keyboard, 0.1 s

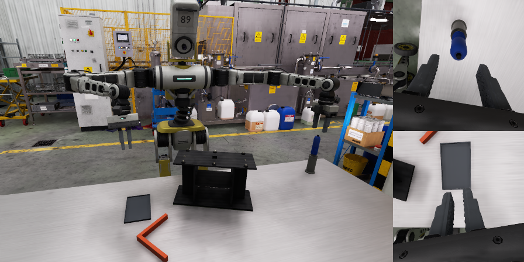R -265 327 730, 14 94 -31, -91 0 -40, 14. L 607 323 962, -1 100 0, 23 1 -97, 52. Base. Camera 570, 0 34 94, 100 -1 0

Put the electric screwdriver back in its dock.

esc
